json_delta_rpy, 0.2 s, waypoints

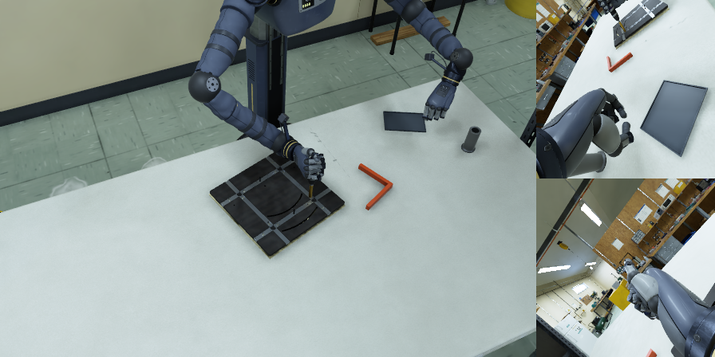R 564 -301 197, 78 61 13, 57 -79 21, 0, tips 54 100 78, 22 35 62, 6 31 59, -11 27 54, -27 39 71. L 554 187 73, 0 0 -100, -22 97 0, 1, tips 18 -35 106, 18 -59 108, 6 -44 74, -10 -40 66, -21 -39 59. Base. Camera 1246 -1119 1369, -49 41 -77, 64 77 0

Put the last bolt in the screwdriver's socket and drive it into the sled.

{"right": {"position": {"x": 0.0, "y": 0.0, "z": -6.0}, "rotation": {"roll": 0.9, "pitch": 0.4, "yaw": 0.7}, "thumb": {"thumb_x": 1.0, "thumb_y": -0.1, "thumb_z": 0.5}, "index": {"index_x": -0.3, "index_y": 1.0, "index_z": -0.6}, "middle": {"middle_x": -0.3, "middle_y": 2.2, "middle_z": 0.3}, "ring": {"ring_x": 0.3, "ring_y": 2.1, "ring_z": -1.9}, "little": {"little_x": -0.3, "little_y": 0.7, "little_z": -2.7}}, "left": {"position": {"x": 0.0, "y": -1.1, "z": 0.1}, "rotation": {"roll": -0.3, "pitch": -0.3, "yaw": -0.4}, "grip": 0.00, "thumb": {"thumb_x": 0.1, "thumb_y": -0.2, "thumb_z": 0.0}, "index": {"index_x": 0.0, "index_y": 0.2, "index_z": 0.1}, "middle": {"middle_x": 0.0, "middle_y": -0.1, "middle_z": 0.2}, "ring": {"ring_x": -0.1, "ring_y": 0.1, "ring_z": -0.8}, "little": {"little_x": 0.0, "little_y": 0.1, "little_z": 0.3}}}
